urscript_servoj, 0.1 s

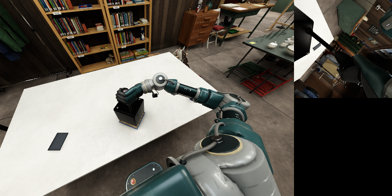R joints 34 60 -43 120 -51 40 23, 467 -29 344, 70 71 -11, -72 68 -16, 0, tips 37 66 101, 20 35 72, 6 34 71, -9 30 68, -20 28 66. Torso joints 761. Base. Head -25 52. Camera 120 -36 715, 55 -26 -79, -43 -90 0
servoj([0.5947, 1.0481, -0.7440, 2.0928, -0.8849, 0.6956, 0.3984])
rq_move(255)
set_thumb([0.037, 0.066, 0.101])
set_index([0.020, 0.035, 0.072])
set_middle([0.006, 0.034, 0.071])
set_ring([-0.009, 0.030, 0.068])
set_little([-0.020, 0.028, 0.066])
set_torso([0.761])
set_base([0.000, 0.000, 0.0000])
set_head([-0.4412, 0.9089])

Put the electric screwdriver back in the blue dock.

servoj([0.5771, 1.0454, -0.7382, 2.0904, -0.8773, 0.6922, 0.3771])
set_thumb([0.034, 0.072, 0.098])
set_index([0.021, 0.042, 0.054])
set_middle([0.005, 0.044, 0.054])
set_ring([-0.010, 0.043, 0.052])
set_little([-0.022, 0.039, 0.047])
